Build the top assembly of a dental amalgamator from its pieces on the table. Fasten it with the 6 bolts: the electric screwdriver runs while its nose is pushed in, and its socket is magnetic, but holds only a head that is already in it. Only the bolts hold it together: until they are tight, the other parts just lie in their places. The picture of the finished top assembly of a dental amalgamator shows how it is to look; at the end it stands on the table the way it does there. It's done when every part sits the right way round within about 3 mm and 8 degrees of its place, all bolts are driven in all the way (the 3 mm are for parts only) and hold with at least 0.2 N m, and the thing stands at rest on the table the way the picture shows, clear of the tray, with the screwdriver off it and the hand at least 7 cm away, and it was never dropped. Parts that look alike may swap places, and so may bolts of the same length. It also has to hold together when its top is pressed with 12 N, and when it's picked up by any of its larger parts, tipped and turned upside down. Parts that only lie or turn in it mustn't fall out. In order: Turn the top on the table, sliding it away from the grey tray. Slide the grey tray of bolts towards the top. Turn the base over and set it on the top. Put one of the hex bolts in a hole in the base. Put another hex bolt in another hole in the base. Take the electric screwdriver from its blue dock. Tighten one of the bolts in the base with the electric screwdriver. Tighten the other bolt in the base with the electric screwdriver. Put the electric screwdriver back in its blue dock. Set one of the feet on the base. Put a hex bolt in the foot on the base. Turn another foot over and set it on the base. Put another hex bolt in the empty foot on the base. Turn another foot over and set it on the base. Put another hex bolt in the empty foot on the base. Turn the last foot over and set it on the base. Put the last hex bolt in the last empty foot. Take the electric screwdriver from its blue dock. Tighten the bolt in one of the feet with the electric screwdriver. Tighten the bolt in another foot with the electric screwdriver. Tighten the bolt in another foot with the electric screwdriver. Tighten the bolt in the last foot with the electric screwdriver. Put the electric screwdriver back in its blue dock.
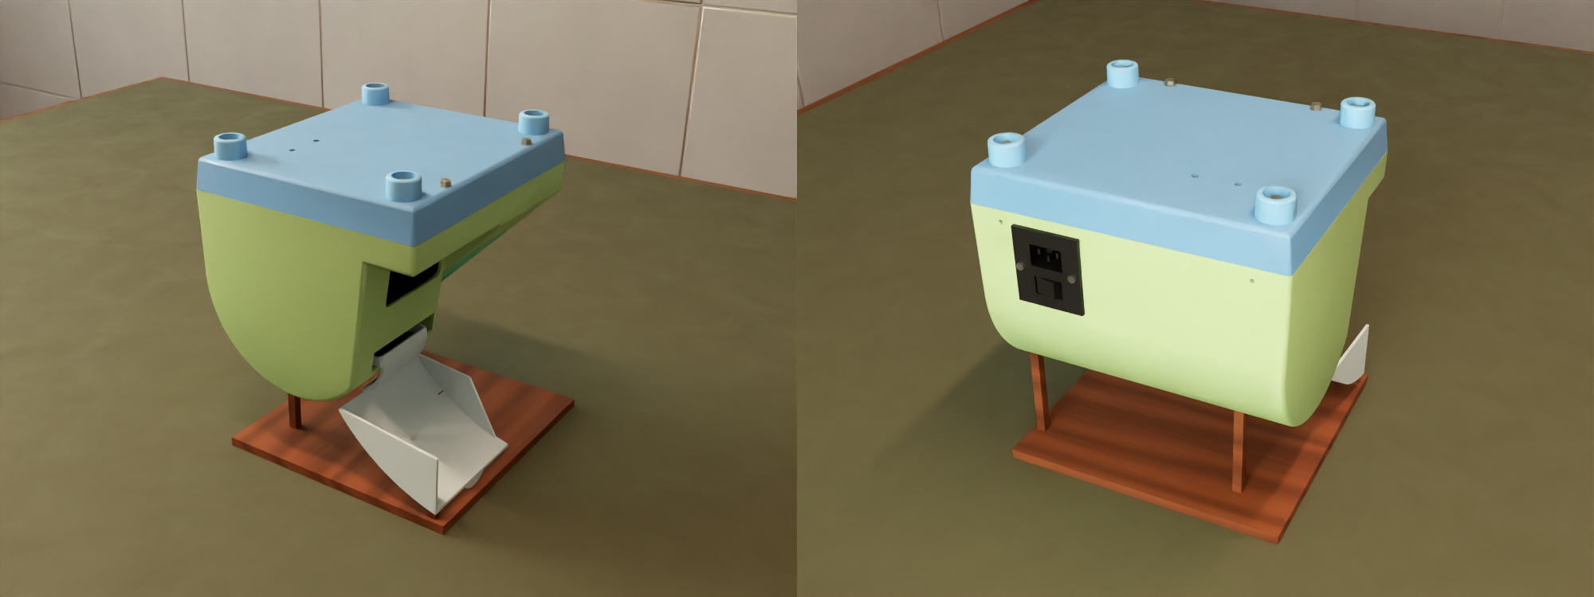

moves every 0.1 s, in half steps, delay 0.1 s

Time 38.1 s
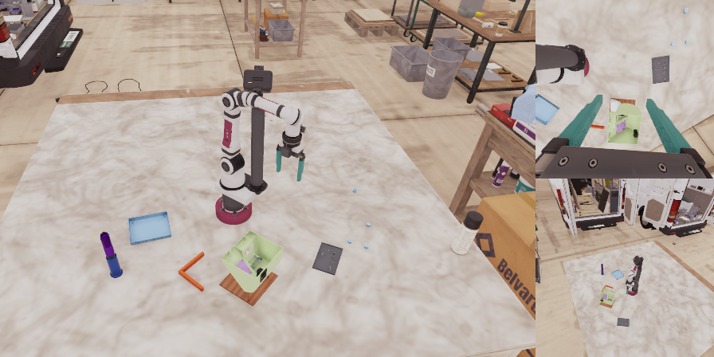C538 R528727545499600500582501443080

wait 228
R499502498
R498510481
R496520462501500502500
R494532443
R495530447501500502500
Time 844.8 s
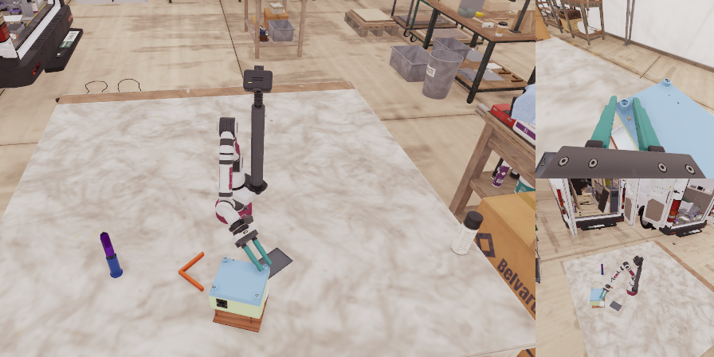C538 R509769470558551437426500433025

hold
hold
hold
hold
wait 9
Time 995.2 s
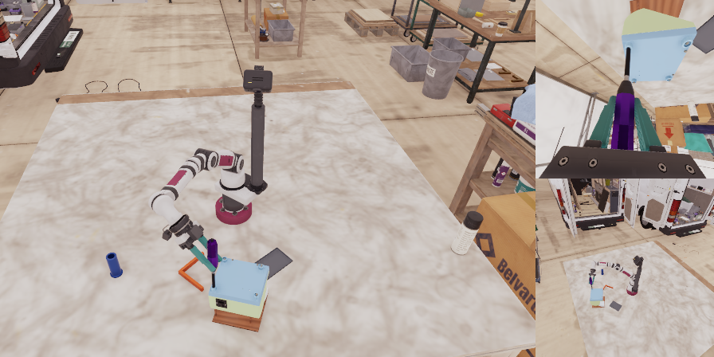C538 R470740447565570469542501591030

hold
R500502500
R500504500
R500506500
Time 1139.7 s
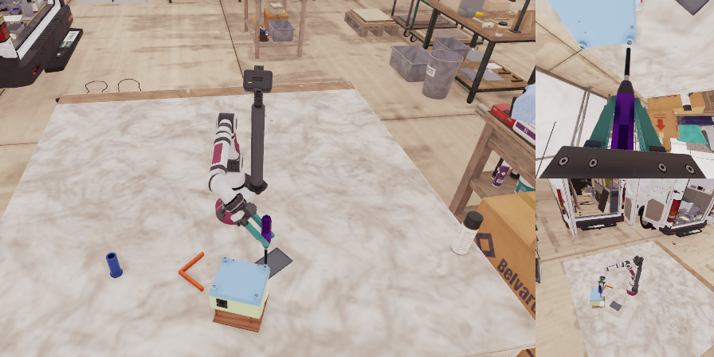C538 R511735468568566469542499591030

R498514501
R500508500
R500504500
R500502500
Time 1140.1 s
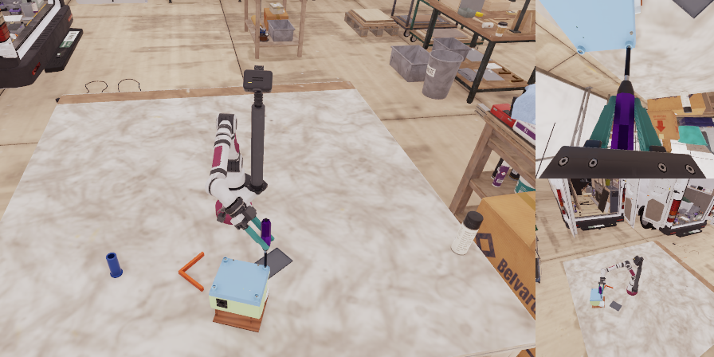C538 R511739469568566469542499591030

R500502500
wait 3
R499502498
hold
hold
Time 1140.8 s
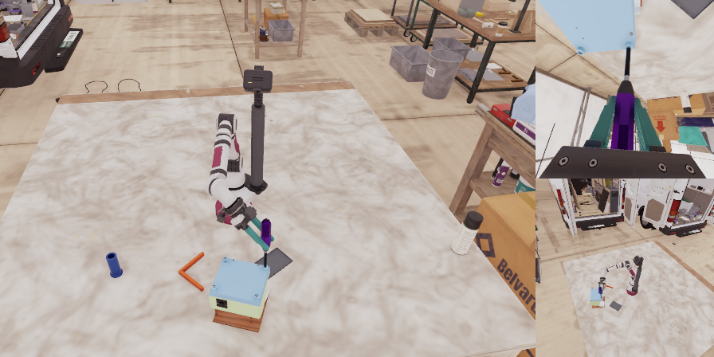C538 R511739469568567469542499591030

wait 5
R502504499
R502506499
R500508500
R499508498
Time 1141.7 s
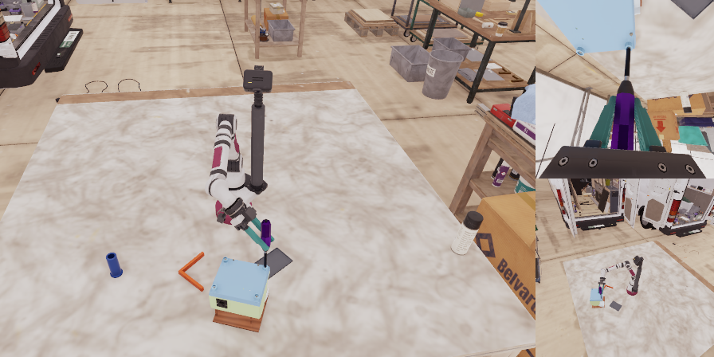C538 R511740469568567469542499591030

R501508497
R501508497
R501508497
hold
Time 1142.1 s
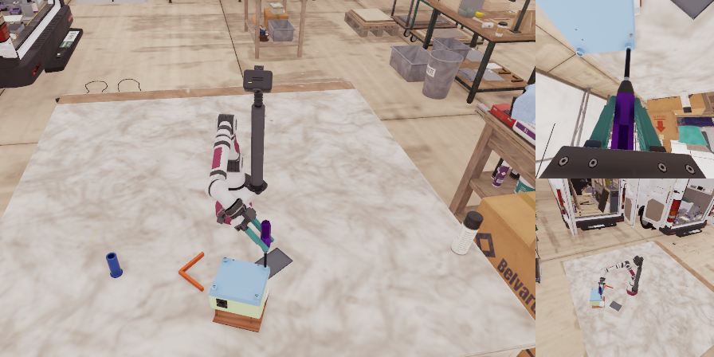C538 R511740468568566469542498591030

hold
R501508497
R500510496
hold
R503510497
R504510498
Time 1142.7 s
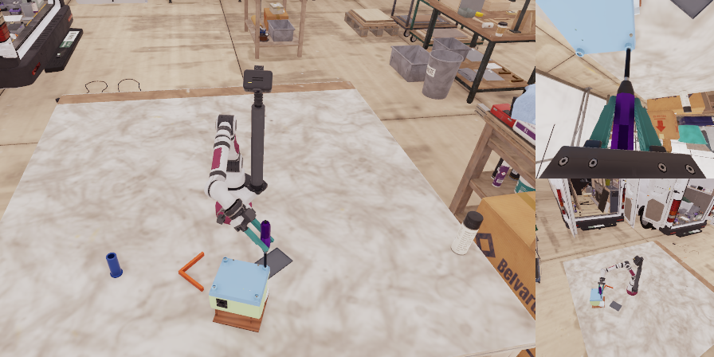C538 R510740468569566470542497591030

hold
R502510499
R500510500
hold
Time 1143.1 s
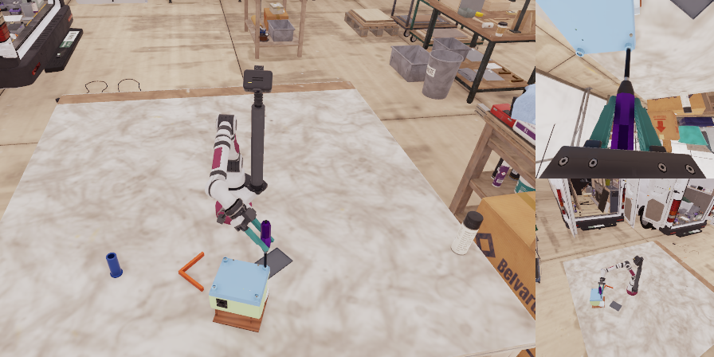C538 R511740468568566470542498591030

R499510498
R500512496
hold
hold
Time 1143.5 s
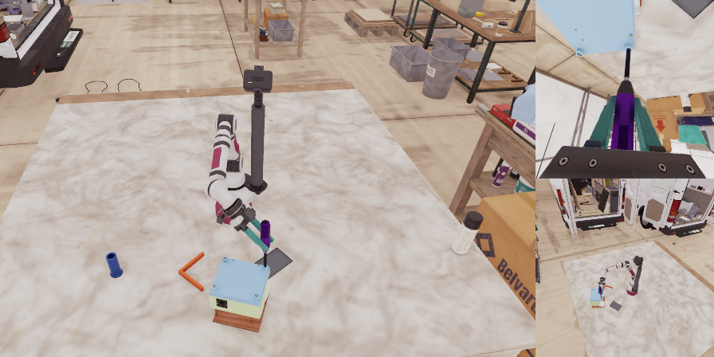C538 R510740468569566470542498591030

hold
hold
R504512498
R502512499
hold
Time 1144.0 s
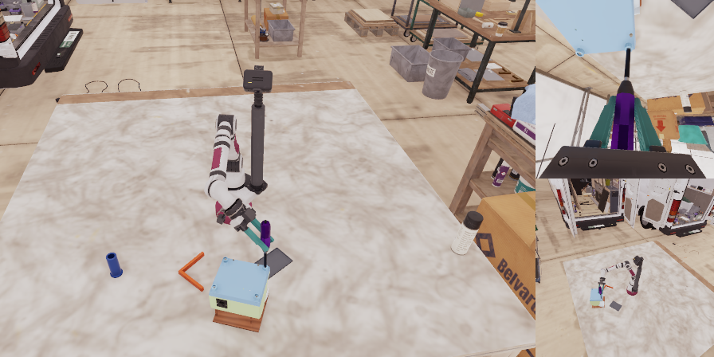C538 R510740468568566470542498591030

hold
hold
R503514497
hold
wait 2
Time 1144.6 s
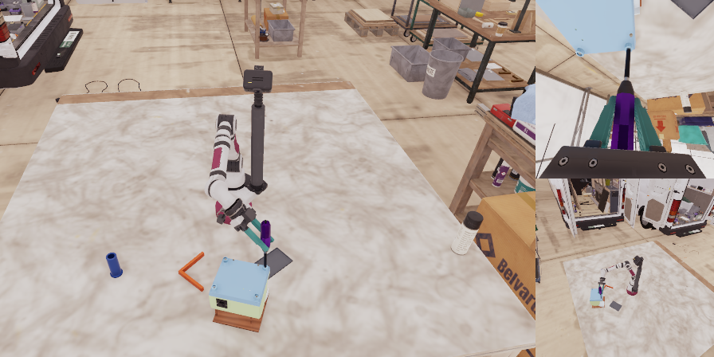C538 R510740468568566470542498591030

R502514499
hold
hold
R503516497
R501516497
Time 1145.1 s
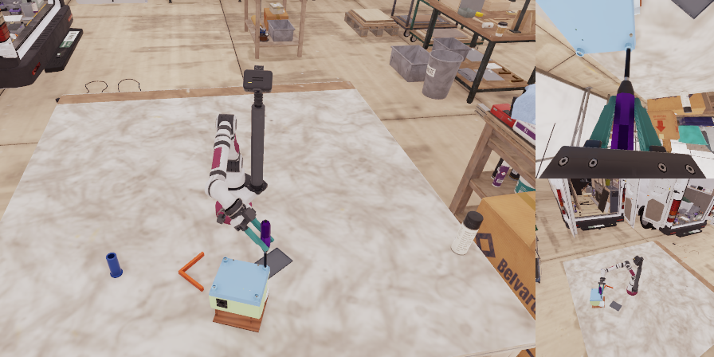C538 R510740469568566469542498591030

R500498500500500500500
hold
R501502497
hold
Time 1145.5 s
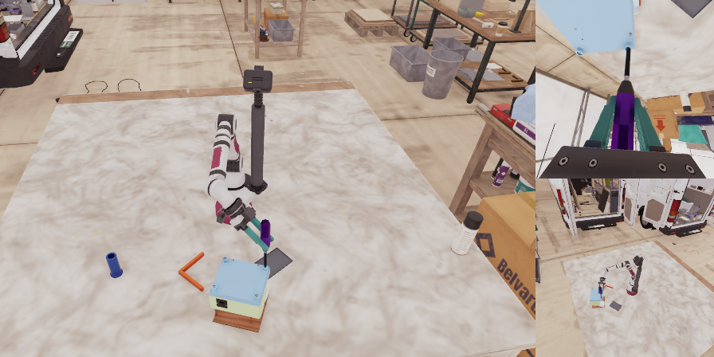C538 R510740469569566470542498591030

hold
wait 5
R502498499496500502500
R502490499
R501482497
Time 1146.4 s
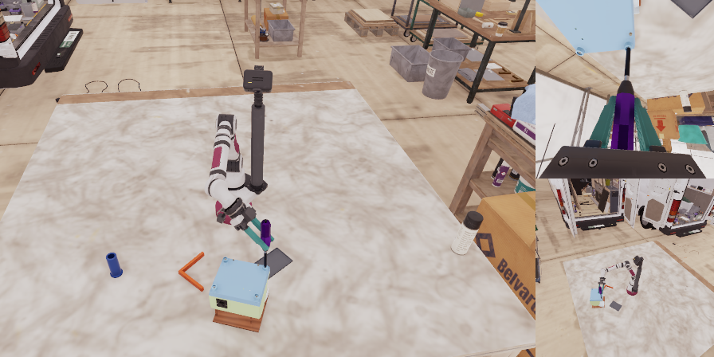C538 R510739469568566470542498591030

R502476499
R500476500
R500480500
R500486500
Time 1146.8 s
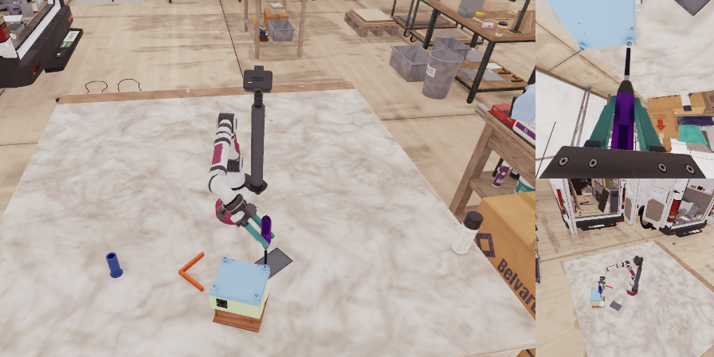C538 R511735468568566469542499591030

hold
hold
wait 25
R501502502
R500512504
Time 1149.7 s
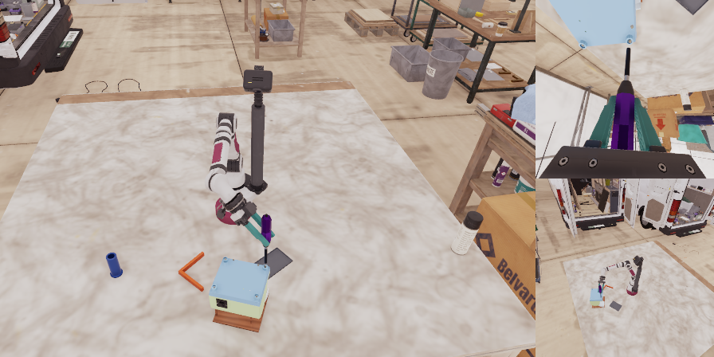C538 R511734468568566469542499591030

R500520504
R499520503
R498514501
R500508500
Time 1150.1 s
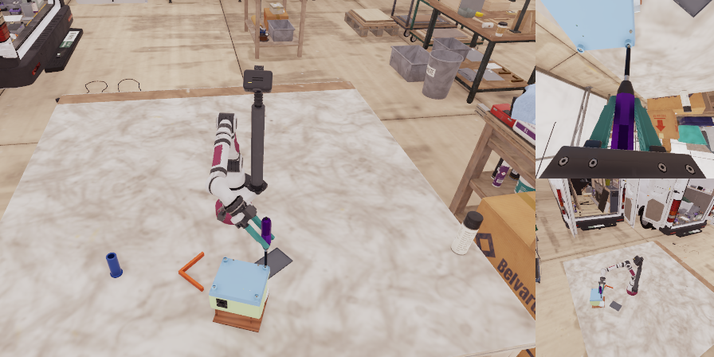C538 R511738469568566469542499591030

R500504500
R500502500
R499502498
hold
